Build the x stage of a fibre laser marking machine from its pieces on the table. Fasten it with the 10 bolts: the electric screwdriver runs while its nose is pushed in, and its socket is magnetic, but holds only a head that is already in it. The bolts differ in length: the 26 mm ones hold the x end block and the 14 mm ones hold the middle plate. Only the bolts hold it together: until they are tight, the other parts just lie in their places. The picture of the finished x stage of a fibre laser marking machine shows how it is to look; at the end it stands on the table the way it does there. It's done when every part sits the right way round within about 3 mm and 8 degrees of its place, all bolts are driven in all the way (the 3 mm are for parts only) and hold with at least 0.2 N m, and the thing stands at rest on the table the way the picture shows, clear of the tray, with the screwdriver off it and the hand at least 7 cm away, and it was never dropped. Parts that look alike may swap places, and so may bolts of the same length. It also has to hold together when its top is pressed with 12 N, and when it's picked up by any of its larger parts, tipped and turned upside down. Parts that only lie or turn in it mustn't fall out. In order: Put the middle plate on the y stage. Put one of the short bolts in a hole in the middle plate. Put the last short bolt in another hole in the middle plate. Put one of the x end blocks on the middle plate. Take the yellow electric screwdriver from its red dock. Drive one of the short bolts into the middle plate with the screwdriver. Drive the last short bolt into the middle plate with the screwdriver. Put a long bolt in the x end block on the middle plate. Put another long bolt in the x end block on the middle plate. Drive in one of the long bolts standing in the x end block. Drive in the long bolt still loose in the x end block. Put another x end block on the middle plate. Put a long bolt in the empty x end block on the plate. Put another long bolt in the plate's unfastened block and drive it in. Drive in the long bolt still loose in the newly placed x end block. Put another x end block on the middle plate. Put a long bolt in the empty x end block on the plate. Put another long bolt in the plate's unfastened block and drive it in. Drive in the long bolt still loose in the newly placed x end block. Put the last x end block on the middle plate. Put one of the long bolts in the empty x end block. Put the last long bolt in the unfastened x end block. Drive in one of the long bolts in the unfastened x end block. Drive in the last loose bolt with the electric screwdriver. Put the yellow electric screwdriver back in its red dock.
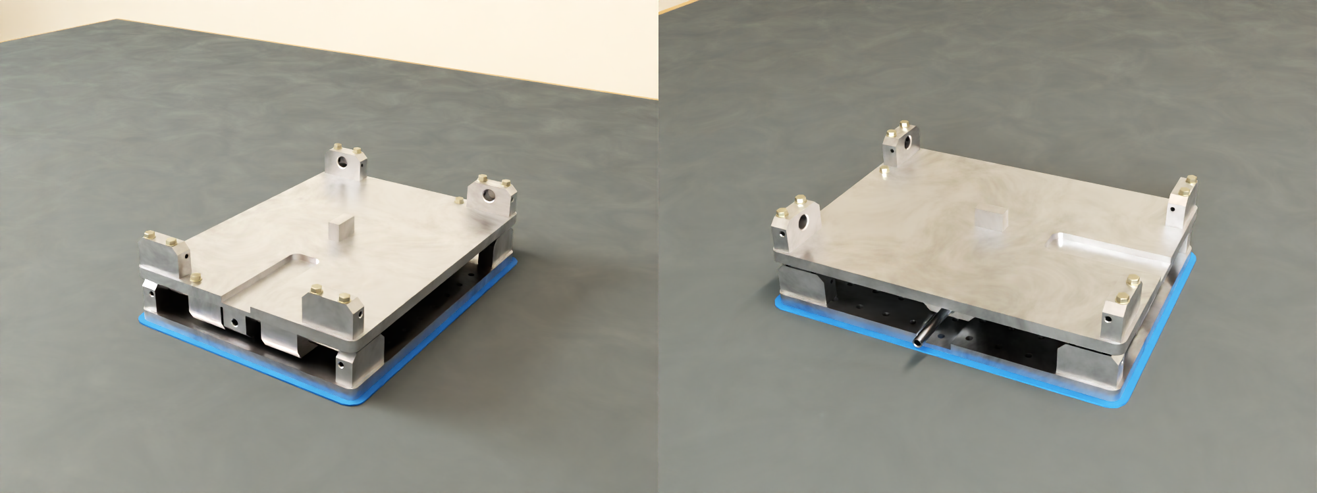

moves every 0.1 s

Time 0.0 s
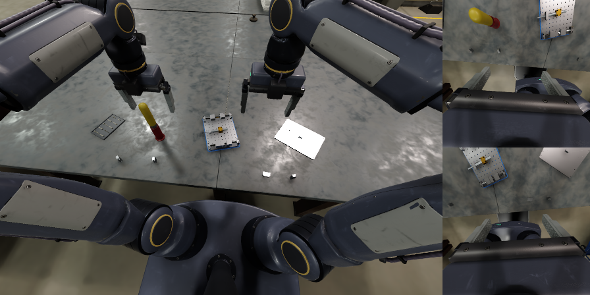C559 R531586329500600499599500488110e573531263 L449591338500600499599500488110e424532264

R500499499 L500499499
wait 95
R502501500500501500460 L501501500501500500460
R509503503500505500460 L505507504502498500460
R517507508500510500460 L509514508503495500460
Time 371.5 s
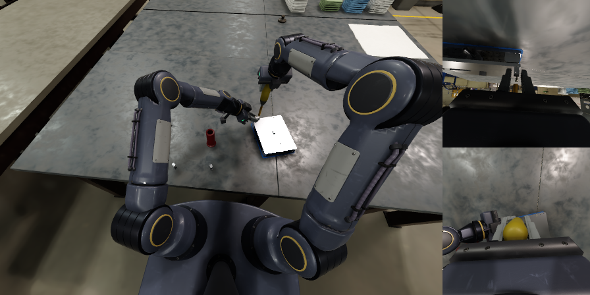C559 R548618392498592538600501504034e563542294 L546661387575564513483500599020e459574335

L497497499
L494494498
L490491498
L488490497
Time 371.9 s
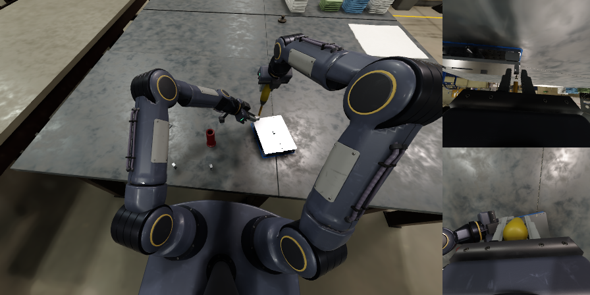C559 R548618392498592538600501504034e563542294 L544659387575564513483500599020e457572334

L489491497
L492493498
L495495498
hold
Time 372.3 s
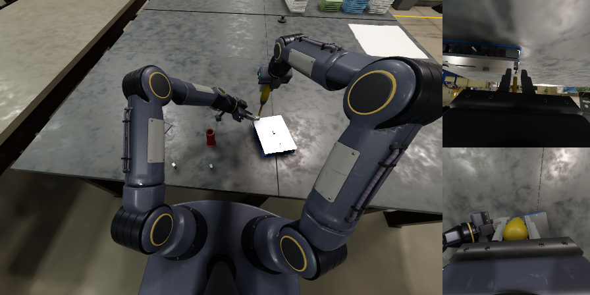C559 R548618392498592538600501504034e563542294 L540656387575564513483500598020e454569333

L500499499
hold
hold
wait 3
R498495499
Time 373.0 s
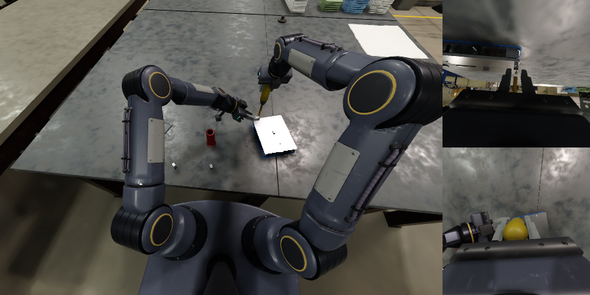C559 R548618392498592538600501504034e563542294 L540656387575564513483500599020e455569333

R493489498
R489486497
R489491496
R492499497
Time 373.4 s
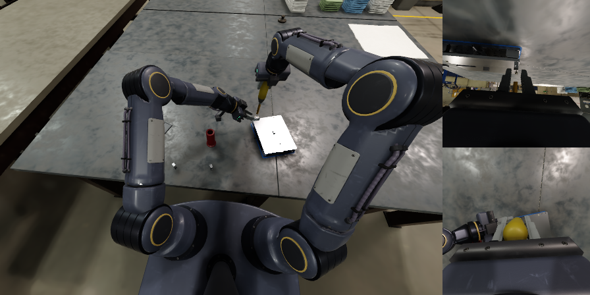C559 R545615391498592538600501504034e561541293 L540656387575564513483500599020e455569333

R496505498
R498507499
R500504499
R500501499
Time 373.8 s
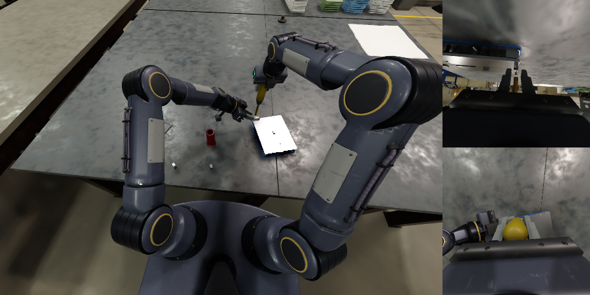C559 R544618391498592538600501504034e561541294 L540656387575564513483500599020e455569333

hold
hold
R500498499
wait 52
R500499499
R500503499
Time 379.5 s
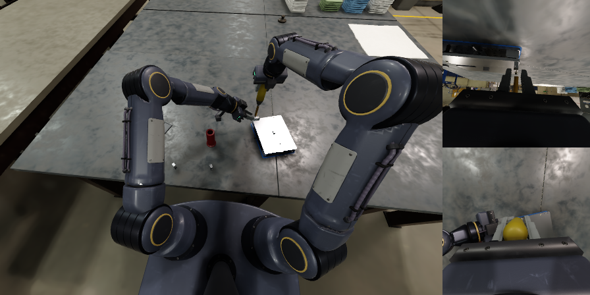C559 R544618391498592538600501504034e561541294 L540656387575564513483500599020e455569333

R500507499
R500508498
R500510498
hold
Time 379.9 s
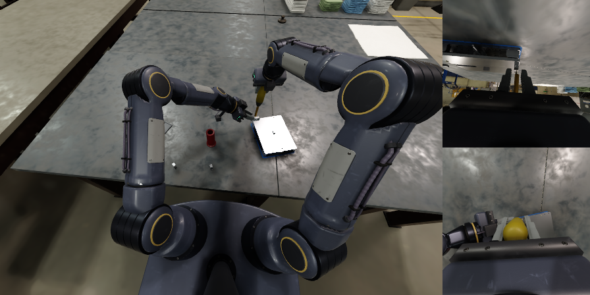C559 R544620391498592539600501504034e561542295 L540656387575564513483500599020e455569333

hold
hold
R500504498
R500505498
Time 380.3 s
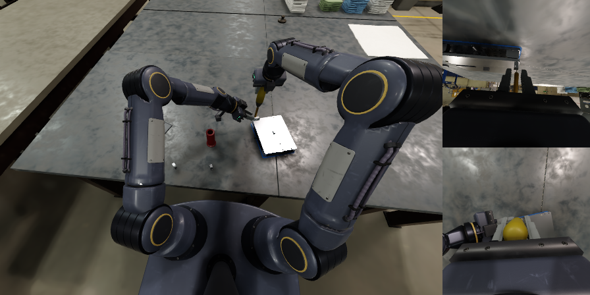C559 R544621391498592539600501504034e561542295 L540656387575564513483500599020e455569333

hold
R500505499
hold
hold
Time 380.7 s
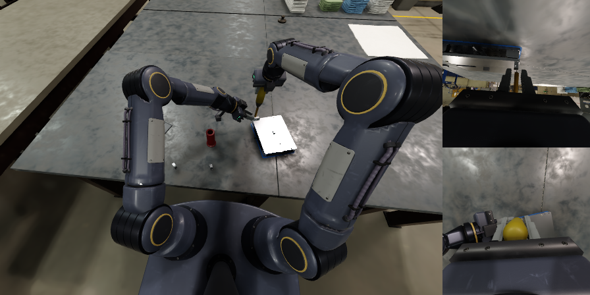C559 R544621391498592539600501504034e561542296 L540656387575564513483500599020e455569333

hold
hold
hold
R500505498
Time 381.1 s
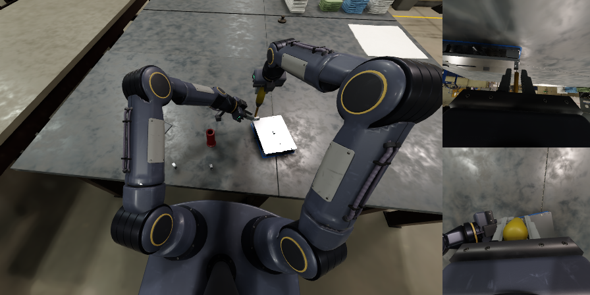C559 R544621391498592539600501504034e561542296 L540656387575564513483500599020e455569333

R500506498
hold
R500506499
hold
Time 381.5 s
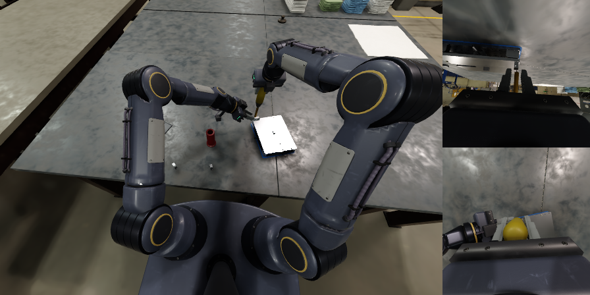C559 R544621391498592539600501504034e561542296 L540656387575564513483500599020e455569333

hold
R500506498
R500507498
hold
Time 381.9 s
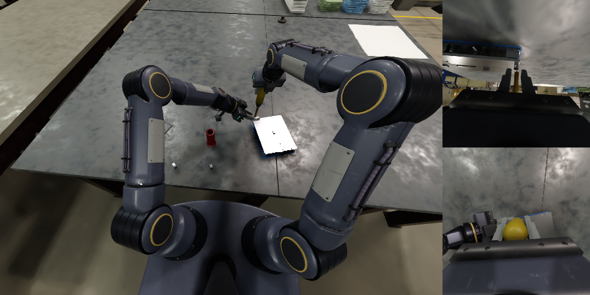C559 R544622391498592539600501504034e561542296 L540656387575564513483500599020e455569333

hold
hold
hold
hold
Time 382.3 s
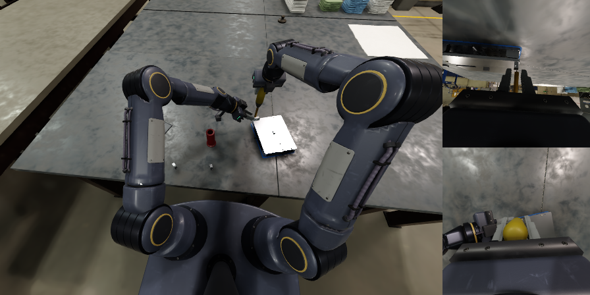C559 R544622391498592539600501504034e561542296 L540656387575564513483500599020e455569333

hold
hold
hold
hold
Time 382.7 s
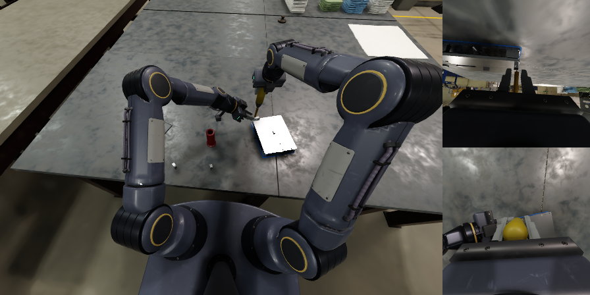C559 R544622391498592539600501504034e561542296 L540656387575564513483500599020e455569333

hold
hold
R500506498
hold
